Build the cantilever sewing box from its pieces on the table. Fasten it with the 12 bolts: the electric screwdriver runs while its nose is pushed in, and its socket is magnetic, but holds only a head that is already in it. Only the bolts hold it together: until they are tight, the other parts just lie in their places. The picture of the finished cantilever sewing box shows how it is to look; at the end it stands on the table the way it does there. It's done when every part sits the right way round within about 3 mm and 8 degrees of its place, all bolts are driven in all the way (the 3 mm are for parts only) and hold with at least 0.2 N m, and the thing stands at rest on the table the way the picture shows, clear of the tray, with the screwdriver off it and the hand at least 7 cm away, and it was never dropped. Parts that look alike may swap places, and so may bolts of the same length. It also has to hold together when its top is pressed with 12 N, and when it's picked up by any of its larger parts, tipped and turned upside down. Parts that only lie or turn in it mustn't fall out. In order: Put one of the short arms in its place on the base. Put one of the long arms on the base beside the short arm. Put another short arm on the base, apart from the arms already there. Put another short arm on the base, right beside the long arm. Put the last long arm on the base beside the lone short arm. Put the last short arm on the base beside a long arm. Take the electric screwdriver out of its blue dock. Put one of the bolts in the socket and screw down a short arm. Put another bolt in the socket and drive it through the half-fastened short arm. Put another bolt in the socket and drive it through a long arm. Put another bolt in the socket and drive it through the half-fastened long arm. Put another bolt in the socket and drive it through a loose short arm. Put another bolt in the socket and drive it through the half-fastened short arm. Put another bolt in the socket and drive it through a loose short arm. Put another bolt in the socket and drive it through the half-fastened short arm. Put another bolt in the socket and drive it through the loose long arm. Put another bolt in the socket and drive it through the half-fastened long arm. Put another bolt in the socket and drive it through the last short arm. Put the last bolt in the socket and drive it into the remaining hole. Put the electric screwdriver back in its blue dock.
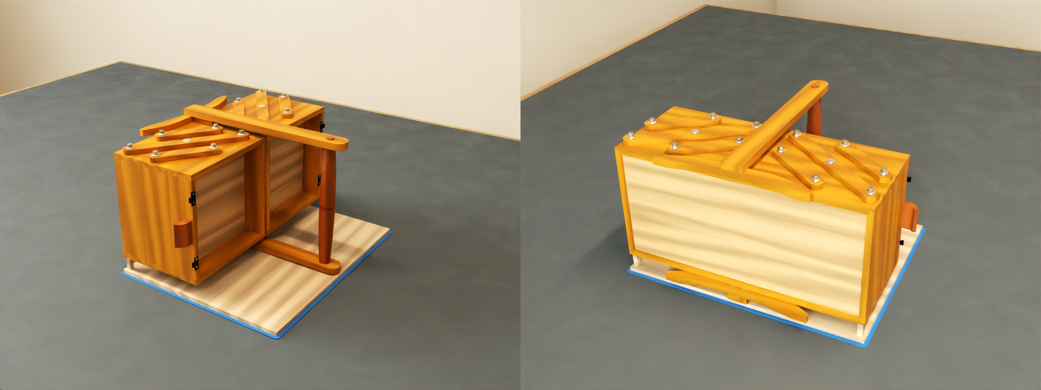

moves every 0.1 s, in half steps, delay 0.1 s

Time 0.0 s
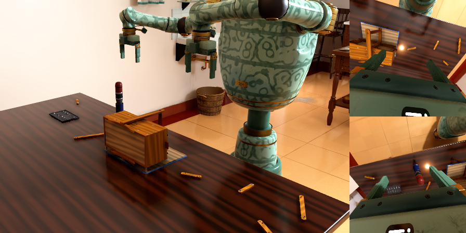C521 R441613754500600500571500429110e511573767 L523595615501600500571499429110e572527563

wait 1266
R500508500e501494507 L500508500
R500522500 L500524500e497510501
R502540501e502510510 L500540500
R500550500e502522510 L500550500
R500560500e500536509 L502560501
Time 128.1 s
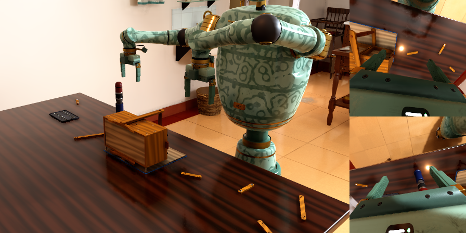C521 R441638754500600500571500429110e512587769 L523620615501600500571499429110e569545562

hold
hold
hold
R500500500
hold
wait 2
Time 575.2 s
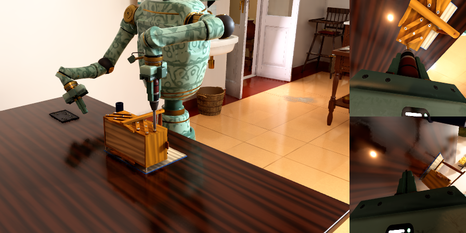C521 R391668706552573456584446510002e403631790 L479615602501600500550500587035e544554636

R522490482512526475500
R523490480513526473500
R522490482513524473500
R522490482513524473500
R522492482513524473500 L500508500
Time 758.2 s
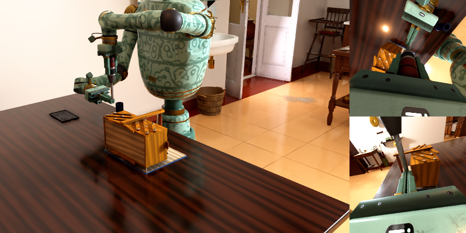C521 R429644676575514436435499424002e424636773 L429611675500600500550500587035e494550644

R502502501
R502502501
hold
R500500500
hold
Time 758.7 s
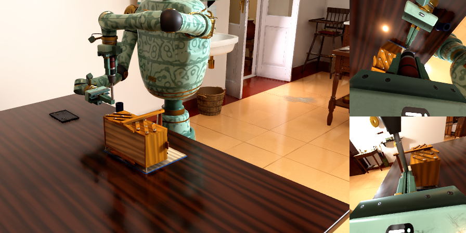C521 R429645676576513436435499424002e424636773 L429611675500600500550500587035e494550644

hold
hold
hold
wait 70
R502498501500500500514
hold
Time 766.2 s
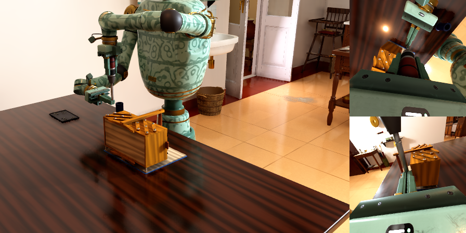C521 R429645676576513436435499424002e424636773 L429611675500600500550500587035e494550644

hold
hold
R501500503
R498500504 L502492501
R496502505 L500488500
R491504509 L500482500
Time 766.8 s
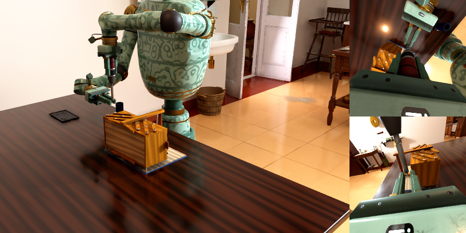C521 R429645676576513436435499424016e424636773 L429611675500600500550500587035e494550644

R487506514 L504476497
R477512520499500506500 L509468487
R470516525499498515500 L515460474
R459520533498494528500 L523454453
R450524538497492538500e469494518 L534452436
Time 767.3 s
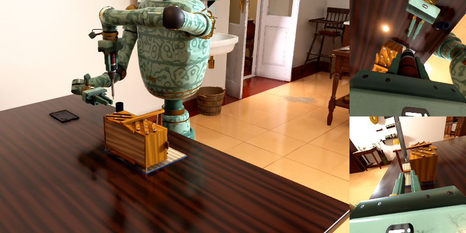C521 R424647680575517436436496423016e421636776 L430605672500600500550500587035e497546643

R441528542497490547500 L541458420
R438530545497486552500 L546468411
R435530546498484555500 L549480408
R434532548499482553503e463488520 L549488406
R434530548499478551500 L549494406
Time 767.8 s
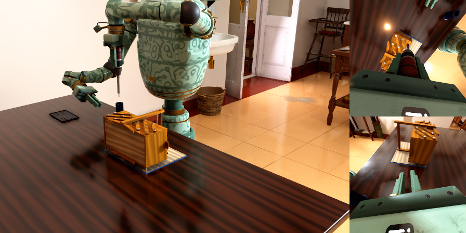C521 R409654691568545443452469418016e411633782 L440596651500600500550500586035e513542639

R435530546501476552496 L550498407
R434530548501474552500 L551500405
R435530551503472548500e474486512 L550504407
R433528550506470547500 L548512408
R431528549508468546500 L547522409
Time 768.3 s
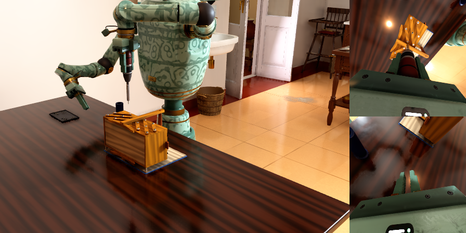C521 R391662703552574457489455411013e403630786 L453596626500600501550499587035e526543637

R431528549509466545500 L542528418
R431528551510466543503 L537530429
R431526551513464542500 L527530449
R428524551515462541495e485490504 L519526467
R430524552516462539500 L509518482
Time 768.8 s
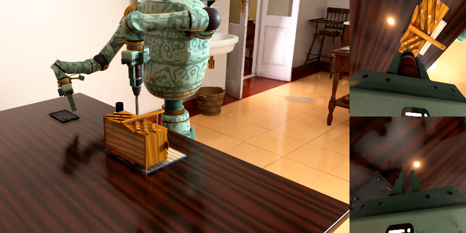C521 R373669715529593476533467411016e396626789 L463604607500600501550499587035e530548636

R432524551518462536500 L504512493
R439524546518466531500 L500504500
R450522538516472526500 L501500503
R467522526511480519500 L501498503
R480520514505488512500
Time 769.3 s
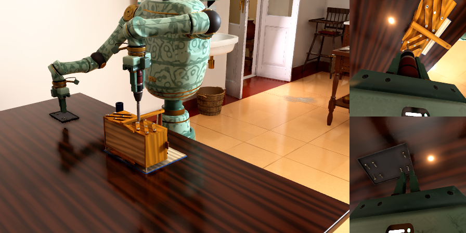C521 R356676728503600498567497426011e393623790 L464608604500600500550500587035e531550635

R490514506502494505500
R498508504
R502504501
R502502501
hold
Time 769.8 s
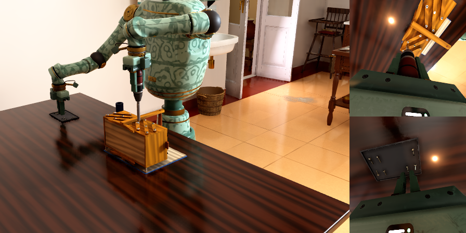C521 R354679729499600500570500429011e393623790 L464608604500600500550500587035e531550635

hold
hold
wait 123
L499498502
R500502500 L499500502
R500506500 L499504502
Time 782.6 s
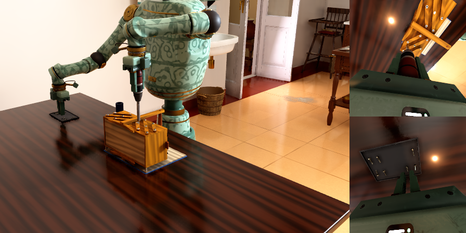C521 R354679729499600500570500428011e393623790 L464608604500600500550500587035e530550635

R502510501500502500500 L498508504
R502512501 L498510504
R501514503500502500500 L499508502
R499514502500502500500 L499506502
R502514501 L501504503
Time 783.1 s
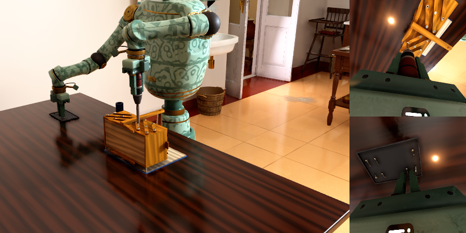C521 R354682729499600500569500427011e394624790 L464611604500600500550500587035e530551635

R502512501 L501502503
R500508500 L502502501
R500506500 L500502500
R500504500 L500502500
R501504503 L501502503
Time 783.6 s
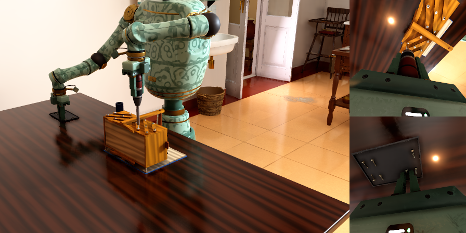C521 R354685729499600500569500427011e394624789 L464612604500600500550500587035e530552635

L501502503
L501502503
hold
R500500500 L499498502
R500500500500502500489
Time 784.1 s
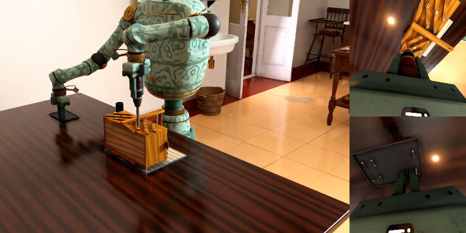C521 R354685729499600500569500427011e394624789 L464613605500600500550500587035e530552635

hold
hold
hold
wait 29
R499496502 L502498501
R501492503 L502500501
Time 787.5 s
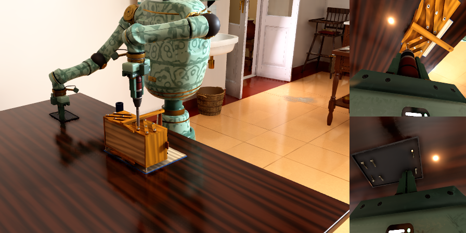C521 R354685729499600500568500427002e394624789 L463613605500600500550500587035e530552635

R504484500 L500500500
R509480495497504496500 L500500500
R518478486495510491500
R528480480491514487500
R540480473488520483500 L501498503
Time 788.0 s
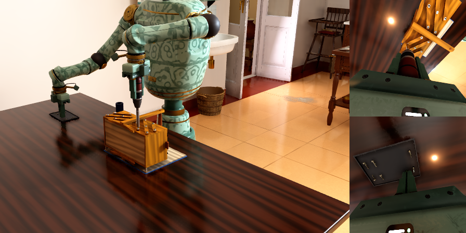C521 R356682728502600498565497424002e394624789 L463614604500600500550500587035e530553635

R545482471488524479500
R548482466487526476500
R548482466486526475500
R550482467486526475500
R553482466488526474500
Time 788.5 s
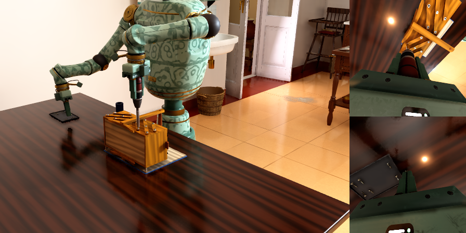C521 R367677720518597485546478414002e397626788 L463614605500600500550500587035e530553635

R551482465491524473500 L499498502
R551482465492524471500e520510487
R548482466492524471500 L500502500
R550482467492524471500 L502504501
R549482464493524470500 L502508501
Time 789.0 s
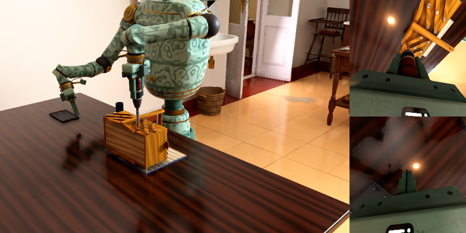C521 R380673711536588470518462409002e401629786 L463614605501600500550499587035e530553635

R550482462494522468500 L500510500
R549482464495520469500 L500510500
R550480467495520469500
R548480466496520467500 L502508501
R548480466497520465500e527512486
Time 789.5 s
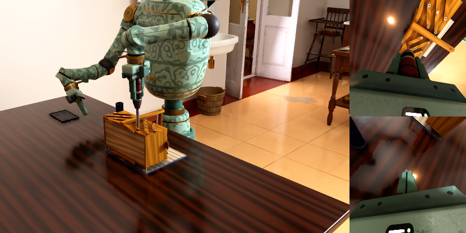C521 R393669702551574457488457411002e406631784 L463615605501600500550500587035e529553635

R549480464497518465500 L501508498
R550480467497516465500
R548480466499516466500 L500508500
R548478466500516464500 L502508501
R545478467500514464500
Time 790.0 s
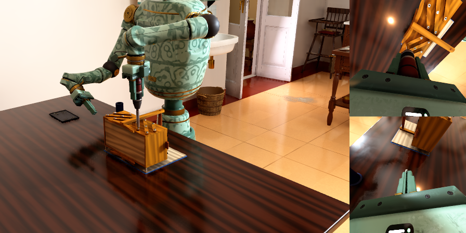C521 R405664693564555446461463416002e412634781 L463615605501600500550499587035e529553635

R545480468500512464500
R547480467502510463500 L500508500
R547480467502510463500e531506477
R547480467502508463500
R545478468501508462500
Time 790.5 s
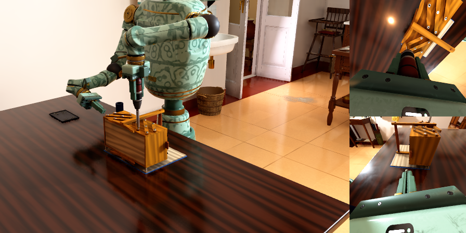C521 R419658683573531439441482421002e420635775 L463616605501600500550500587035e529553634

R538480472502506468500 L501508498
R531486477502504474500
R524488483501504480500 L500508500
R514492489501504489500
R507496495500502496500
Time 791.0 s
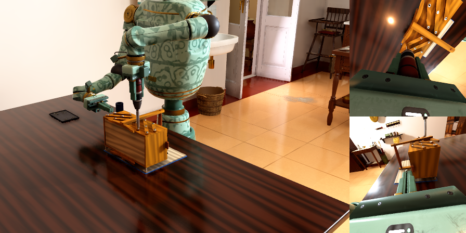C521 R427655677576514436436498423002e425636772 L463616604500600500550499587035e529553634

hold
L501508498
hold
L502508501
L502508501
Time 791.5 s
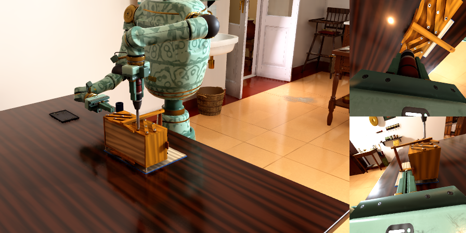C521 R428654677575513436435499424002e425636771 L463616604500600501550499587035e529554634

hold
L501508498
hold
L500508500
hold
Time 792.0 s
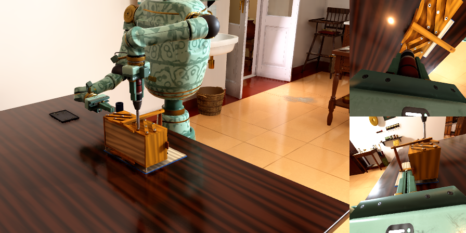C521 R428654677575513436435499424002e425636772 L463616604500600501550499587035e529554634

L500508500
hold
hold
hold
hold
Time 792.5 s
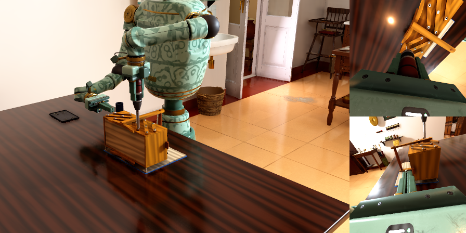C521 R428654677575513436435499424002e425636772 L463616605500600500550499587035e529554634

hold
L503508499
hold
hold
L500508500
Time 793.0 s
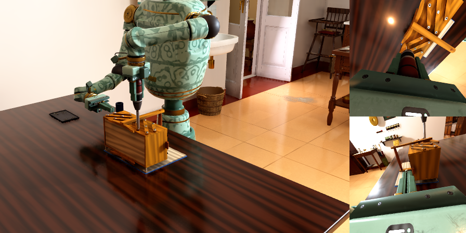C521 R428654677575513436435499424002e425636772 L464616604500600500550500587035e530554634

hold
hold
hold
hold
hold
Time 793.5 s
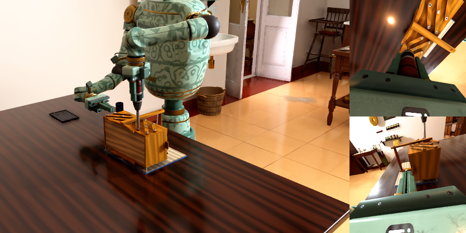C521 R428654677575513436435499424002e425636771 L464617604500600500549500587035e530554634

L500506500
L500502500
L500498500
L500498500
L500502500
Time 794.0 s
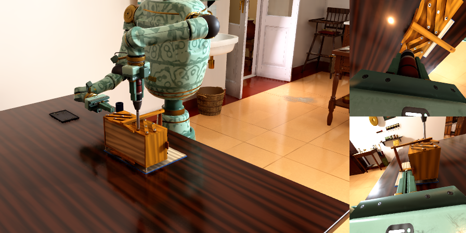C521 R428654677575513436435499424002e425636772 L463616604500600500550499587035e529554634

L500506500
L500510500
L500510500
L500510500
L500508500
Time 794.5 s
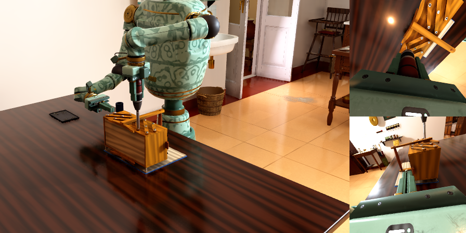C521 R428654677575513436435499424002e425636772 L464616604500600500549500587035e529554634

hold
hold
hold
hold
hold
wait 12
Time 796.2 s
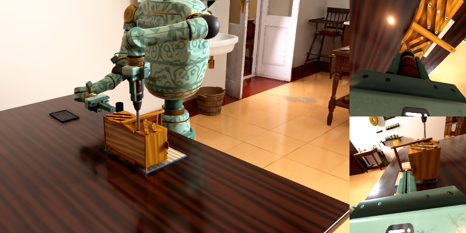C521 R428654677575513436435499424002e425636772 L463617605500600500550500587035e529554634

hold
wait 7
L500504500
L500500500
L500492500
L500486500
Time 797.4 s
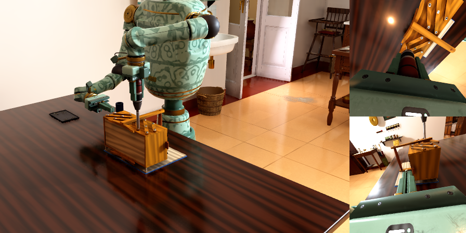C521 R428654677575513436435499424002e425636772 L463616605501600500550499587035e529553634

L497476505
L495462515
L487458531
L479458543
L467460562
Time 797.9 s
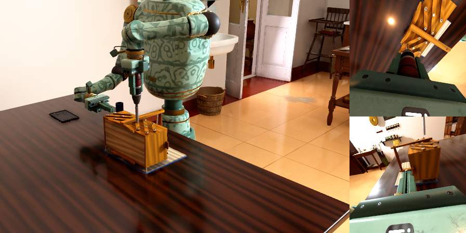C521 R428654677575513436435499424002e425636772 L462610607500600500550500587035e530551635

L462462577
L459470587
L457478588
L454488593
L454494593
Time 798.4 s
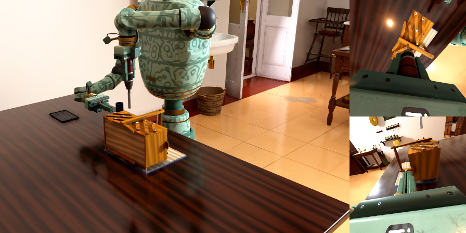C521 R428654677575513436435499424002e425636772 L452602627500600500550500587035e525546636

L456498594
L455496596
L454500593
L455508592
L457520588
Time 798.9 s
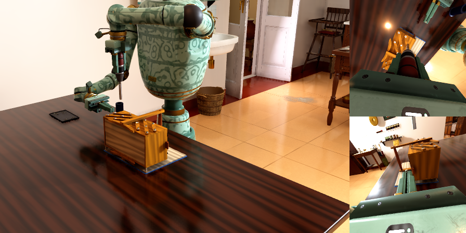C521 R428654677575513436435499424002e425636771 L440602651500600500550500587035e512545638

L460528585
L465532576
L470528561
L479524543
L487514527
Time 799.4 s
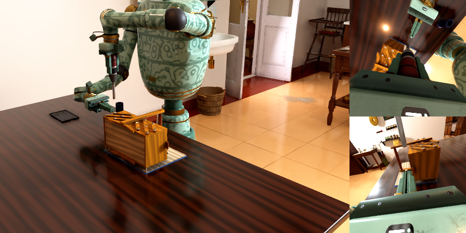C521 R428654677575513436435499424002e425636772 L430610672500600500550500586035e495550643

L495506515
hold
hold
hold
hold
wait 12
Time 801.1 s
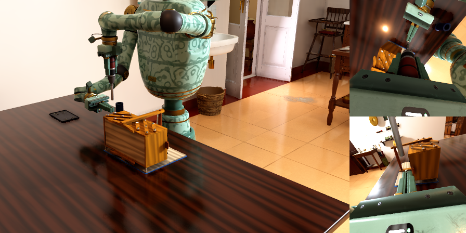C521 R428654677575513436435499424002e425636772 L429611675500600500550500587035e494551644

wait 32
R502494501
R502490501
R503486499
R504484500
R505480498
R505478498
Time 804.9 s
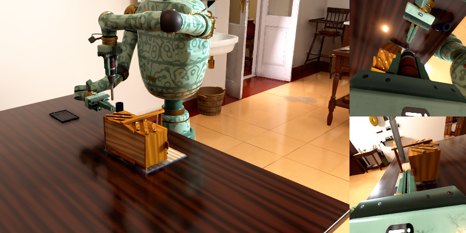C521 R428652676575513436435499424002e425636772 L429611675500600500550500587035e494551644

R504478497
R503484499
R502488501
R502490501
R500490500e504500495
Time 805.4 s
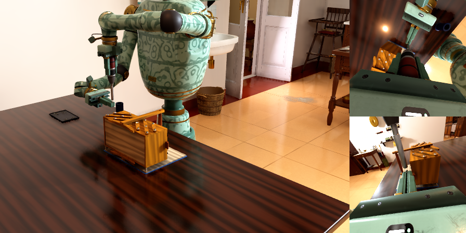C521 R429647676575513436435499424002e425636773 L429611675500600500550500587035e494551644

R500490500
R502492501
R500494500
R499494502
R500492500
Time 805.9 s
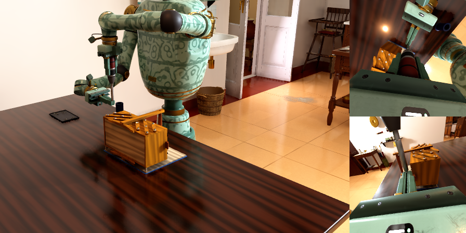C521 R429646676575513436435499424002e426636772 L429611675500600500550500587035e494551644

R502492501
R502490501
R500488500
R500488500
R500488500
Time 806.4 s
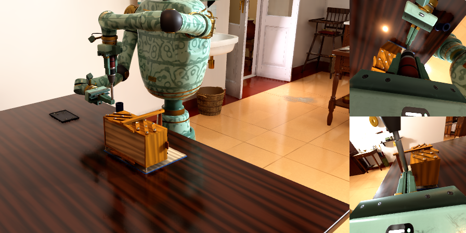C521 R429645676575514436435499424002e425636772 L429611675500600500550500587035e494550644

R502490501
R502490501
hold
hold
R502496501
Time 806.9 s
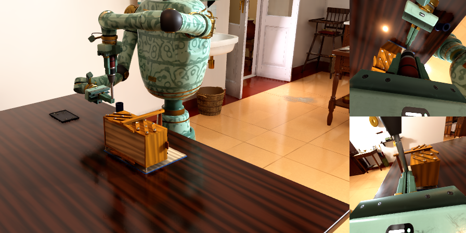C521 R429643676575514435435499424002e425636773 L429610675500600500550500587035e494550644

R502500501
R502502501
R502502501
R502502501
R502502501
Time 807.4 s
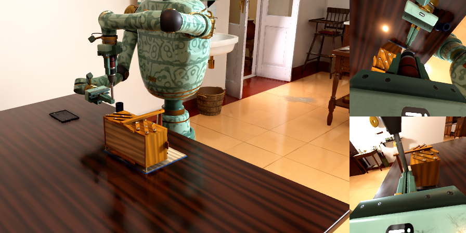C521 R429644676575513435435499424002e425636772 L429611675500600500550500587035e494550644

hold
hold
hold
hold
hold
hold
hold
R500498500
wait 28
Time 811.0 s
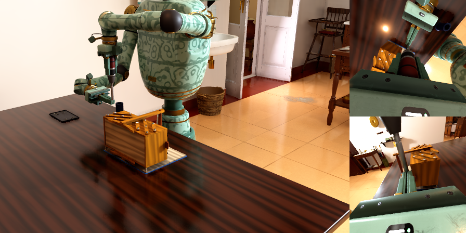C521 R429645676575513436435499424002e425636772 L429611675500600500550500587035e494550644

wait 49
R502500501500500500514
hold
hold
hold
hold
R498500504 L500492500
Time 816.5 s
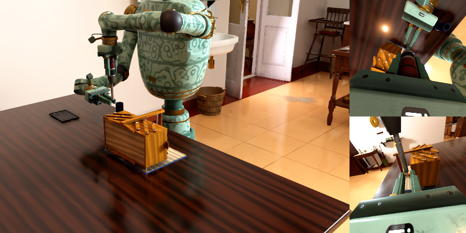C521 R429645676575513436435499424016e426636772 L429612675500600500550500587035e494551644

R495500506 L500488500
R490502511 L503482499
R484506514499498502500 L504476497
R473512523498498508500 L509466487
R463516531498496517500 L517458475
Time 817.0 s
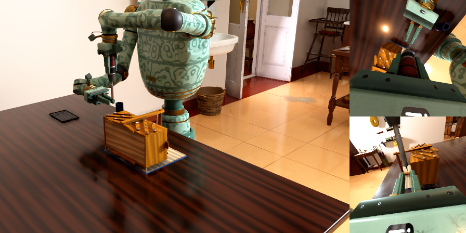C521 R427646678576513436435499424016e424636773 L429609674500600500550500586035e495549644

R454522540499494529500e472498522 L527452458
R443524548498492539500 L539452443
R431530553497490547500 L547460427
R425530557496486554500 L550470417
R422532560498484555500e456486530 L554484413
